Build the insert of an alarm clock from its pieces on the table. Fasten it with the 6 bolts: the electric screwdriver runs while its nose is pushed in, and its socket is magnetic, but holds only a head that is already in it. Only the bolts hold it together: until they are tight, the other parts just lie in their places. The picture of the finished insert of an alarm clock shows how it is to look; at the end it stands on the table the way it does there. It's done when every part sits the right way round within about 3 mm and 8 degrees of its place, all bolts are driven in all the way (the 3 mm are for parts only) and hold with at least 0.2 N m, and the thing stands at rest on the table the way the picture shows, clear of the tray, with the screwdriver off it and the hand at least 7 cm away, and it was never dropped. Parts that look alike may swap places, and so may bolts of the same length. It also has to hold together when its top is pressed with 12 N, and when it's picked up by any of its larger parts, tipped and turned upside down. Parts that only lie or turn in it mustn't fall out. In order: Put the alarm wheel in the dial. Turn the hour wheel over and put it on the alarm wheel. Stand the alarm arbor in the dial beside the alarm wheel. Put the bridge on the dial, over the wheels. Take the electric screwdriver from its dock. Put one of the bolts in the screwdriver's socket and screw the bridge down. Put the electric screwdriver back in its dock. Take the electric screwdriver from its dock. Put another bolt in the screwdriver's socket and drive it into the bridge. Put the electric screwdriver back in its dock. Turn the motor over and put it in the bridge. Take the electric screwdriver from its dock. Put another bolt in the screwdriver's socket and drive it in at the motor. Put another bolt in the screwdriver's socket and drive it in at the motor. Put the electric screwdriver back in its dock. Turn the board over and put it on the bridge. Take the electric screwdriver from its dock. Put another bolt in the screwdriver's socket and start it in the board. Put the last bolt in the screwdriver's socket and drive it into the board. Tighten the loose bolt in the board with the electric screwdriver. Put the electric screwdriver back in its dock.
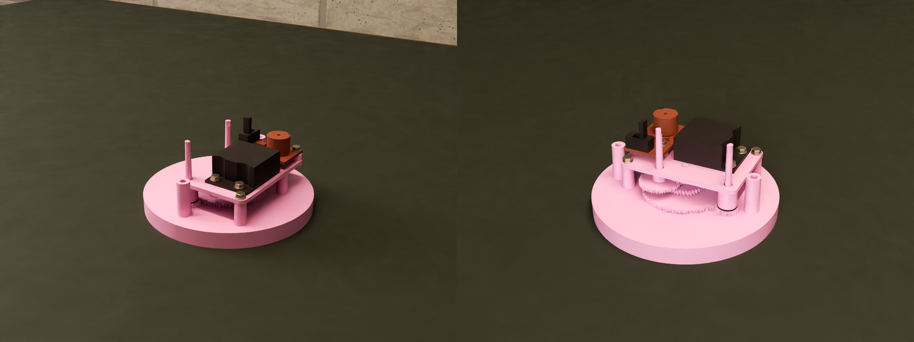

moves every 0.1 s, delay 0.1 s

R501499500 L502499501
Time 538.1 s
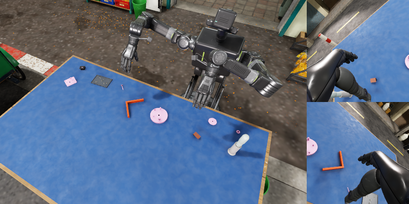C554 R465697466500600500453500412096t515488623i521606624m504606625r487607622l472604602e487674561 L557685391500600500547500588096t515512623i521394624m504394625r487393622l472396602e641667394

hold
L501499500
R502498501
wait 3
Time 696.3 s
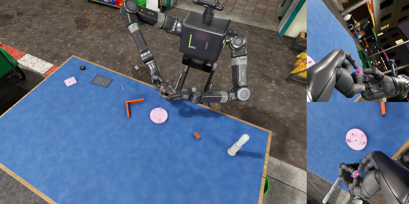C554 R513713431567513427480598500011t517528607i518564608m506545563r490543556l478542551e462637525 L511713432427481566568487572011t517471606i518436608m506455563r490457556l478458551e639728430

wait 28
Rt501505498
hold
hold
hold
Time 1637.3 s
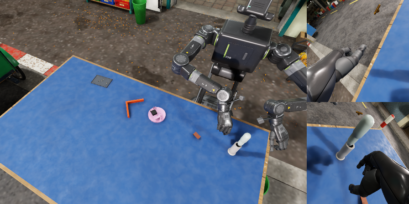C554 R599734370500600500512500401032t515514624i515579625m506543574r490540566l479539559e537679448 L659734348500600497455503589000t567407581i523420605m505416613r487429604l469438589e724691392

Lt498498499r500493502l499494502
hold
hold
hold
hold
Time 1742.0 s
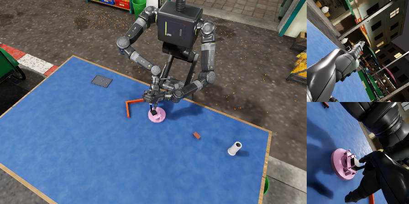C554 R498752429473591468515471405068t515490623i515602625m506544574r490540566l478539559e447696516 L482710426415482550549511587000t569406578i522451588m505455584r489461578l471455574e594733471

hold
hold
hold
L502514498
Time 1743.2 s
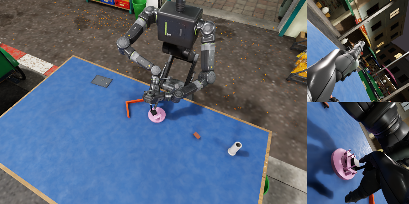C554 R498751429473591468515471405068t515490623i515602625m506544574r490540566l478539559e447696516 L482710426415482550548511587000t570406578i522451588m505455584r489461578l471454574e594733471

hold
Le439537555
hold
hold
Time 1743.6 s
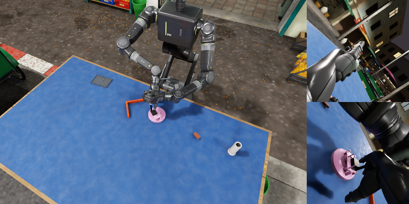C554 R499752429473591468515471405068t515490623i515602625m506544574r490540566l478539559e447696516 L482710426416481551549514586000t568405578i522451588m505455584r489461578l471455574e583740481

L501515499503499499500r499500495l500501498
hold
L502514498
hold
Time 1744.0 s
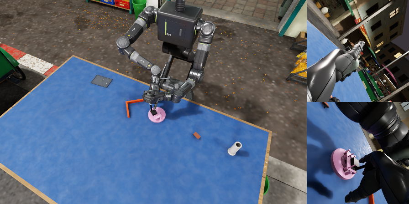C554 R498751429473591468515471405068t515490623i515602625m506544574r490540566l478539559e447696516 L482710426415482550548512587000t569406578i522451588m505455584r489461578l471456574e579741484

hold
hold
hold
hold
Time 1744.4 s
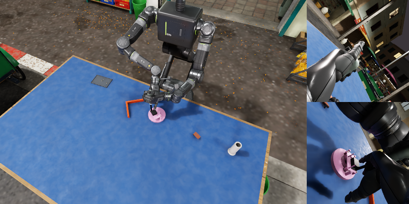C554 R498751429473591468515471405068t515490623i515602625m506544574r490540566l478539559e447696516 L482710426415482550548512587000t569406578i522451588m505455584r488461578l471456574e579741484

hold
L502511498
L501506498e503501501
L501502498
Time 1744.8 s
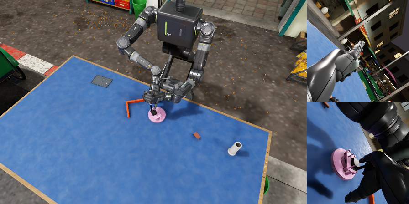C554 R498752429473591468515471405068t515490623i515602625m506544574r490540566l478539559e447696516 L482710426415482550548512587000t569406578i522451588m505455584r488461578l471456574e579741484

L502498499r500500495e508499497
L503496500
L503498501e509498496
L502499501r500500495
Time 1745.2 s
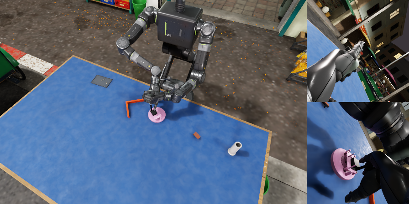C554 R498752429473591468515471405068t515490623i515602625m506544574r490540566l478539559e446696516 L482709425415480549548510587000t569405578i522452588m505455584r489462577l471456573e582741482

hold
hold
hold
hold
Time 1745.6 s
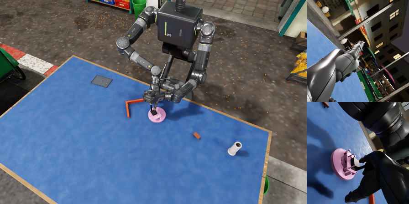C554 R498752429473591468515471405068t515490623i515602625m506544574r490540566l478539559e446696516 L483709425415480549548511587000t569405578i522452588m505455584r489462577l471456573e582741482

Lr500500495
L501499501
L501498501
L501497501
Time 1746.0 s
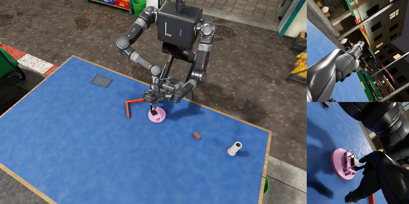C554 R498752429473591468515471405068t515490623i515602625m506544574r490540566l478539559e446696516 L483709425415480549548511587000t569405578i522452588m505455584r489462577l471456573e583741482

hold
hold
Lr500500495
hold
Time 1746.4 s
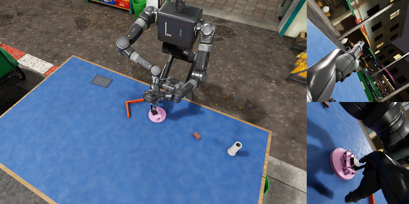C554 R498752429473591468515471405068t515490623i515602625m506544574r490540566l478539559e446696516 L483708425415480549548510587000t568405578i522452588m505455584r489462577l471456573e583741482

Lm500500494
hold
hold
hold
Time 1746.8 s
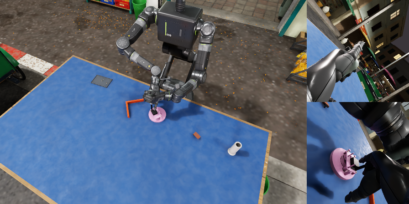C554 R498752429473591468515471405068t515490623i515602625m506544574r490540566l478539559e446696516 L483708425415480549548510587000t568405578i522452588m505456583r489462577l471456573e583741482

hold
hold
hold
hold
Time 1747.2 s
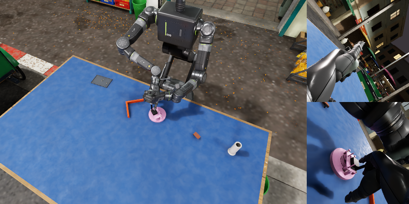C554 R498752429473591468515471405068t515490623i515602625m506544574r490540566l478539559e446696516 L483708425415480549548510587000t568405578i522452588m505456583r489462577l471456573e583740482

hold
hold
hold
hold
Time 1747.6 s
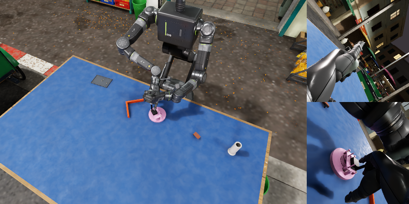C554 R498752429473591468515471405068t515490623i515602625m506544574r490540566l478539559e446696516 L483708425415480549548510587000t568405578i522452588m505456583r489462577l471456573e583740482

hold
hold
hold
hold
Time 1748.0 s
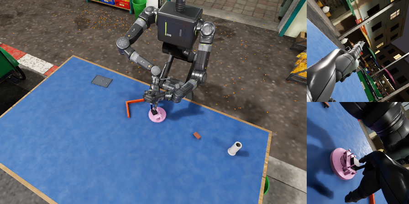C554 R498752429473591468515471405068t515490623i515602625m506544574r490540566l478539559e446696516 L483708425415480549548510587000t568405578i522452588m505456583r489462577l471456573e583741482

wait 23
Li500501495m500500495
hold
Li500501496
hold
hold
Lr500499496
Lm500500496
L500498501
R501499502500501500500
R504501503500503500500
R505505503500503499500
R503511502
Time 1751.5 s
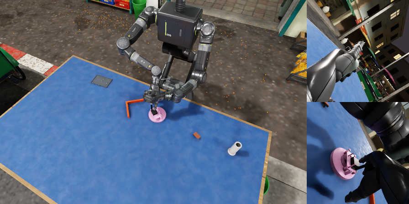C554 R499753429472591469513471405068t515490623i515602625m506544574r490540566l478539559e448697515 L483708425415480549548510587000t568405578i522452588m505456584r489462577l471456573e583740482

R500512501500501500500
hold
L500495501e504498496
Ri501501500 L500492502
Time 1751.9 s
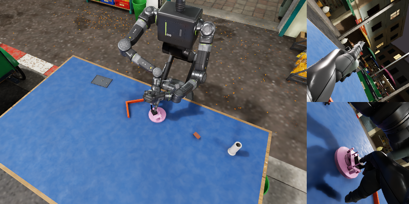C554 R500756429472591469511471405069t515490623i514603624m506544574r490540566l478539559e449699515 L483708425415480549548510587000t568405578i522452588m505456584r489462577l471456573e583740481

R500501501 L499489502e507495492
L499489501
L500488501
Ri502500500 L500488501
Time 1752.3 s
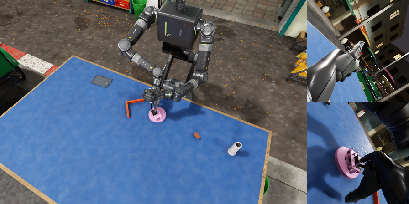C554 R500756429472591469511471405070t515490623i514605624m506544574r490540566l478539559e449700515 L483704425415480549548510587000t568405578i522452588m505456584r489462577l471456573e585739479

R500496501 L500489501
R500490501 L500493501
R500484500 L500496501
R500481500
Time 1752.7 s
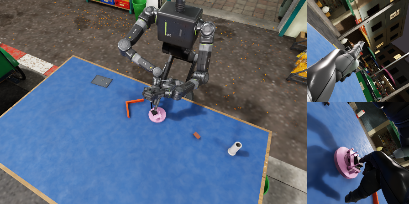C554 R500754429472591469511471405068t515490623i516601625m506544574r490540566l478539559e448698515 L483702425415480549548510587000t568405578i522452588m505456584r489462577l471456573e586738478

R500483501i499503499e497488498
R499487502
R499493502
R500497501
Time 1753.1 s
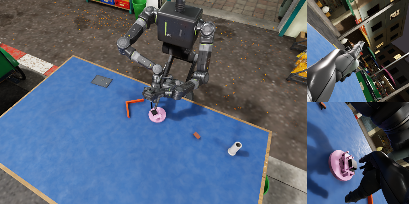C554 R500748429472591469511472405069t515490623i515603625m506544574r490540566l478539559e447694515 L483701425415480549548510587000t568405578i522452588m505456584r489462577l471456573e586738478

hold
hold
hold
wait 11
R500497501 L500496502i500501497m500500497r500499498
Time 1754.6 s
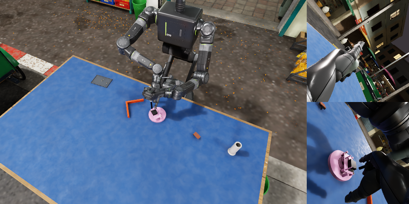C554 R500748429472591470511472405069t515490623i515604624m506544574r490540566l478539559e447694514 L483701425415480549548510587000t568405578i522452588m505456584r489462577l471456573e586738478

R499495501 L500491502i500501496
R499492501 L500484503499500499500
R500491501500499500500 L499478503498500499500i500502494m500500494r500500494
R501491500 L499476503
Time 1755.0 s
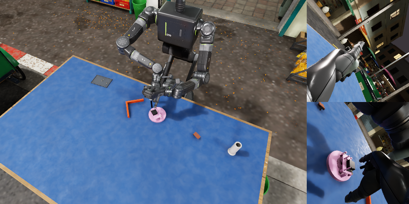C554 R499746429472591469512472405069t515490623i515604624m506544574r490540566l478539559e447693515 L482696426415481549548510587000t568405578i522452588m505456584r489462577l471456573e587736475

R501492500 L500480502
L500487502499500499500m500500494
hold
L500497501
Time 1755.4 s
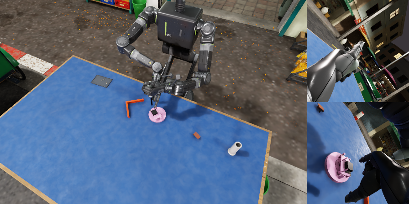C554 R500744429472591469512472405069t515490623i515604624m506544574r490540566l478539559e447692514 L482691426415482550548511587000t568405578i521452588m505456583r489463577l471456573e588734473

hold
Lr500499494
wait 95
L500497500
L498494496
L495489490m500500494
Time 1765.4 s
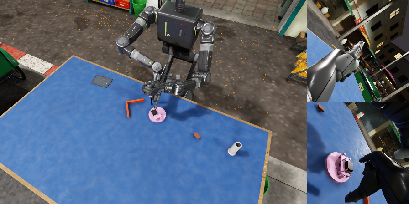C554 R500744429472591469512472405069t515490623i515604624m506544574r490540566l478539559e447692514 L482690425415482549548511587000t568405578i521452588m505456583r489463576l471456573e587733472

L491482483
L488478477
L486478475
L486480476
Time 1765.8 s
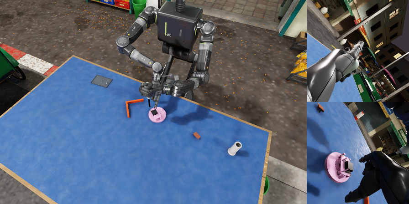C554 R500744429472591469512472405069t515490623i515604624m506544574r490540566l478539559e447692514 L478683416415481550549511587000t568405578i521452588m505456583r489463576l471456573e579726466

R500498502 L490483482
L495488488
L498493495
hold
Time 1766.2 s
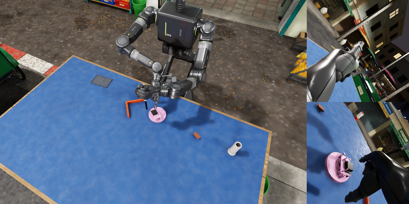C554 R500744429472591469512472405069t515490623i515604624m506544574r490540566l478539559e447692514 L474678410415482550549511587000t568405578i521452588m505456583r489463576l471456573e574719463

hold
hold
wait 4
Rt500501501i500499500
R497499503500502500500t500511501i500494501
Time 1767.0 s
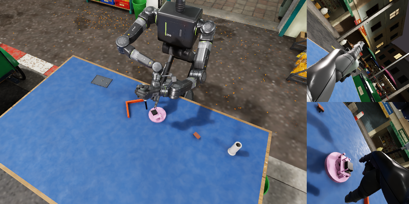C554 R500744429472591469512472405069t515490623i515603625m506544574r490540566l478539559e447692514 L474678410415482549548511587000t568405578i521452588m505456583r489463576l471456573e574720463

R493499507500504498500t500514500i500489501
R485499512499508497500t500513497i500491499
R478500516499512495500t500510492i500495499e487503511
R473500520500515494500i500493491
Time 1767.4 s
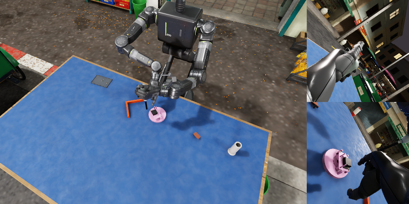C554 R494744433473592472500471404046t515506621i515590625m506544574r490540566l478539559e443694518 L475678410415482549548511587000t568405578i521452588m505456583r489463576l471456573e574720463

R471499523500516493500t500503495i500495493
R470500525500518492500i500496492
R471500523500519492500t500503499i500499502m500500499r500500499
R470500521500518493500t498500499i499500498m500499500r500500499e487504516
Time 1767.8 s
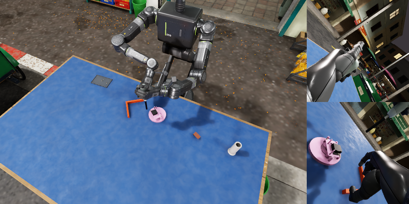C554 R482744443477595478473472408040t515510616i515584618m506544574r490540566l478539559e436697525 L474678410415482550548511587000t568405578i521452588m505456583r489463576l471456573e574720463

R468500521500518493500i500500498r501500500
R467500523500519493500t500499500i500500497r500500501
R468501524500518493500e485503520
R469501525500518493500
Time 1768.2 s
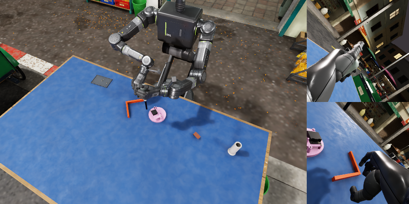C554 R468745452483597483447476419039t514510616i515584616m506543574r490540566l478539559e430698534 L474678410415482550548511587000t568405578i521452588m505456583r489463576l471456573e574720463

R469500525500518493500
R470499525500518493500
R470500525500518492500e488500523
R469499525499518492500
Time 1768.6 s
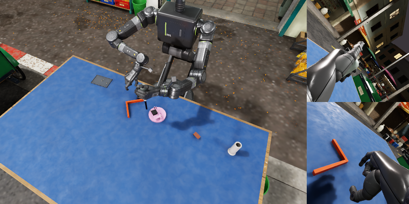C554 R456745463490598486425483436039t515510616i515584616m506543574r490540567l478539559e424699544 L474678410415482549548511587000t568405578i521452588m505456583r489463576l471456573e574719463

R468499525500519493500
R468500524500519493500
R469500523500518493500e490496523
R469500522500518493500
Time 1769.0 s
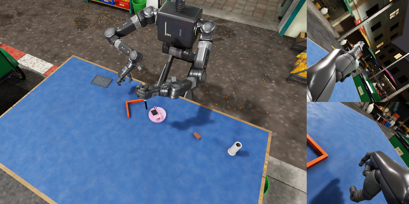C554 R441746474498599487408493461039t515510616i515584616m506543574r490540567l478539559e420699554 L474678410415482549548511587000t568405578i521452588m505456583r489463576l471456573e574719463

R470500522500518493500
R471500523500518492500
R470498523500518492500
R469498524500519492500
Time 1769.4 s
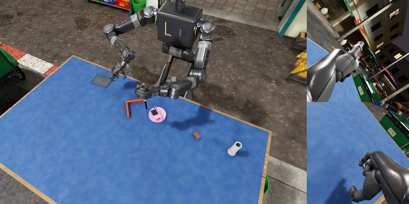C554 R430746482505599486401502483039t515510616i515584616m506543574r490540567l478539559e417697564 L474678410415482550548511587000t568405578i521452588m505456583r489463576l471456573e574719463

R470500524500519493500e494492523
R471501525500518493500 Le501499498
R471501526499518493500
R472502526500518492500
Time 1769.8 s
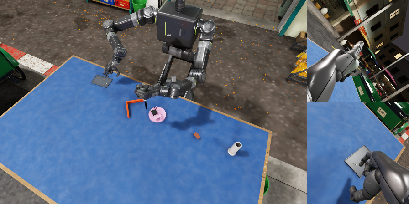C554 R417747493512598483401513510039t515510616i515584616m506543574r490540567l478539559e415694575 L474678410415482549548511587000t568405578i521452588m505456583r489463576l471456573e574719463

R472501525500517493500
R477505520500514494500
R485512512500509496500
R493516505500505498500
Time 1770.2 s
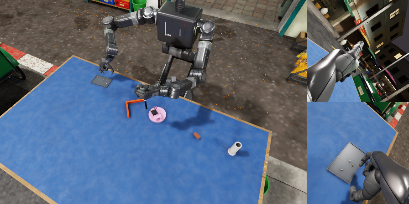C554 R407750501517597480407522529039t515510616i515584616m506543574r490540567l478539559e414693582 L474678410415482550548511587000t568405578i521452588m505456583r489463576l471456573e574719463

R497517502
R500512501
hold
hold
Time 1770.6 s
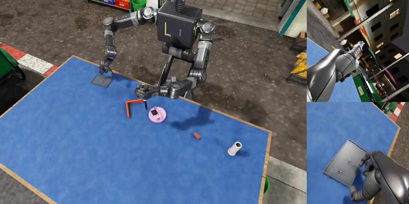C554 R406755501517596480408523531039t515510616i515584616m506543574r490540567l478539559e415695582 L474678410415482550548511587000t568405578i521452588m505456583r489463576l471456573e574719463

hold
R501499500
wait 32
R501499500
R501504499e500499497
R501510498500500501500
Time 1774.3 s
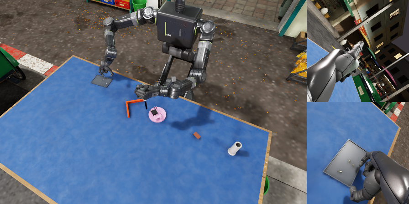C554 R406756501517596480408523531039t515510616i515584616m506543574r490540567l478539559e415695581 L474678410415482549548511587000t568405578i521452588m505456583r489463576l471456573e574719463

R501511498
R501510499
R500506498
R499503495
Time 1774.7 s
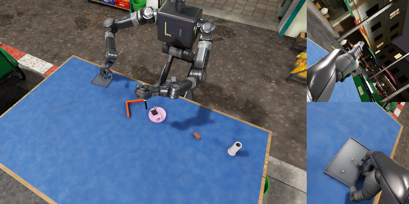C554 R406761500516597480408522531039t515510616i515584616m506543574r490540567l478539559e415696580 L474678410415482549548511587000t568405578i521452588m505456583r489463576l471456573e574719463

R499500491
R500498490
R501495493
R501492497t500502496i500497496
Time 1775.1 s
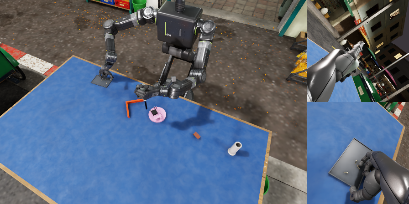C554 R405761496516597480407522531039t515510616i515584616m506543574r490540567l478539559e415698577 L474678410415482549548511587000t568405578i521452588m505456583r489463576l471456573e574719463

R501487500t501508491i501492491
R501485502499500502500t502511491i502489492
R500491504497501505500t502511495i502490496
R498499506496502509500t501509498i501491499
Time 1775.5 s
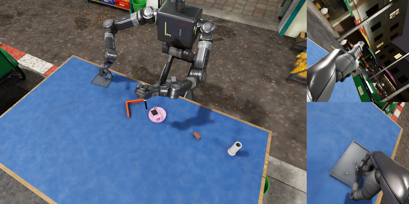C554 R405757496513597478407520531023t516520607i517573608m506543574r490540567l478539559e415696578 L474678410415482550548511587000t568405578i521452588m505456583r489463576l471456573e574719463

R497503508496502510500t501509500i501489500
R496503508495502511500i500495500
R496503508495502511500t501505500i501495500
R496504507495502510500t500502500i500499500
